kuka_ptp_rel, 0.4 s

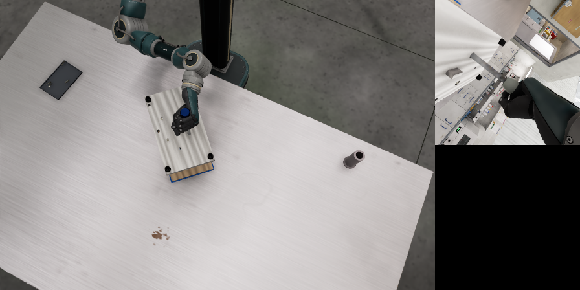R joints 51 -4 -69 92 -24 -73 -27, 610 188 278, 91 -41 -10, 40 91 -13, 0, tips 35 64 102, 20 38 67, 5 37 67, -10 33 63, -22 32 60. Torso joints 693. Base. Camera 885 477 1310, -28 -13 -95, -44 90 1

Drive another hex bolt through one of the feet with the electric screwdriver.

PTP_REL {A1 -11.10, A2 -5.85, A3 11.49, A4 -0.09, A5 -7.63, A6 6.82, A7 -12.13}
SET_ring({ring_x 0.7, ring_y 0.0, ring_z -0.9})
SET_base({forward -0.1, left 0.0, turn_left -0.05})
